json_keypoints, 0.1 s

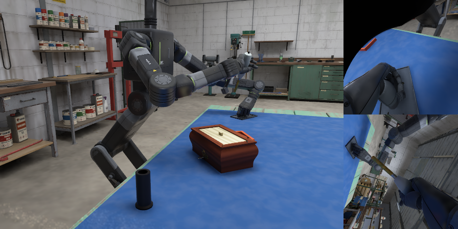R 519 16 320, 78 61 -13, -56 78 28, 0, tips 18 67 115, 21 79 126, 5 42 122, -12 59 120, -27 79 109. L 432 368 -3, -23 12 -97, 33 94 4, 0, tips 18 -40 105, 20 -54 106, 6 -45 63, -10 -43 56, -22 -41 51. Base. Camera 592 -1250 401, -35 91 -24, 93 36 -1
{"right": {"points": [425.1, -56.6, 335.6, 524.6, 8.6, 317.1, 513.4, 24.2, 322.7], "thumb": [18.0, 67.0, 114.9], "index": [20.7, 79.0, 125.8], "middle": [4.6, 42.3, 121.6], "ring": [-12.4, 59.4, 120.1], "little": [-27.3, 78.6, 109.4]}, "left": {"points": [460.3, 353.5, 113.0, 435.7, 377.1, -2.4, 429.1, 358.3, -3.2], "thumb": [18.3, -40.3, 105.0], "index": [19.7, -53.5, 106.2], "middle": [6.0, -44.7, 63.1], "ring": [-9.8, -42.5, 56.1], "little": [-21.6, -41.5, 50.9]}, "base": [0.0, 0.0, 0.000]}

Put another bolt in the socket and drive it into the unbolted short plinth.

{"right": {"points": [425.4, -56.5, 336.6, 524.8, 8.6, 317.4, 513.6, 24.3, 323.0], "thumb": [20.0, 87.8, 100.1], "index": [20.7, 73.9, 125.8], "middle": [5.4, 33.4, 116.6], "ring": [-12.3, 59.8, 119.9], "little": [-27.0, 78.5, 109.4]}, "left": {"points": [458.8, 353.6, 110.2, 433.9, 377.5, -5.1, 427.3, 358.7, -5.9], "thumb": [18.2, -45.7, 102.8], "index": [20.4, -48.2, 104.1], "middle": [6.0, -44.8, 63.1], "ring": [-10.2, -42.1, 56.2], "little": [-21.1, -41.2, 51.1]}, "base": [0.0, 0.1, 0.000]}
